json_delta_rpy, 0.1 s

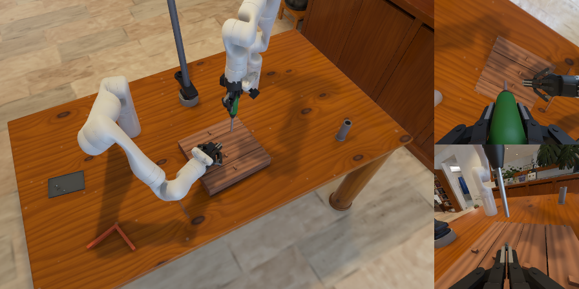R 413 -46 885, -48 82 -31, 88 44 -18, 2. L 375 39 1076, 1 -2 -100, 50 -87 2, 38. Camera 1078 -391 1966, -51 27 -82, 45 89 1

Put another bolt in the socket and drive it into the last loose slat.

{"right": {"position": {"x": -1.5, "y": 15.2, "z": 0.4}, "rotation": {"roll": 2.1, "pitch": -1.8, "yaw": 0.7}, "grip": 0.00}, "left": {"grip": 0.00}}
